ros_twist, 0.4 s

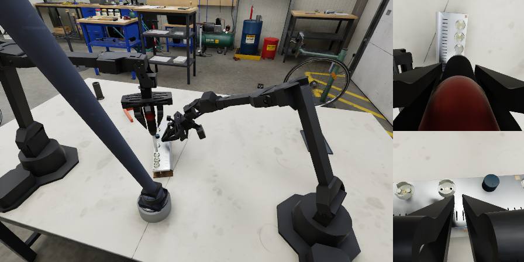R 256 68 60, -26 65 -71, 93 38 0, 8. L 174 68 188, 0 -2 -100, -40 92 -1, 35. Camera -310 -211 571, 77 20 -60, 26 -97 1

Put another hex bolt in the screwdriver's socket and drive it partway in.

right_twist: {linear: {x: 0.027, y: -0.071, z: 0.059}, angular: {x: -0.08, y: -0.02, z: -0.11}}
right_gripper: {position: 0.011}
left_twist: {linear: {x: 0.000, y: 0.000, z: 0.000}, angular: {x: 0.00, y: 0.00, z: 0.00}}
left_gripper: {position: 0.024}
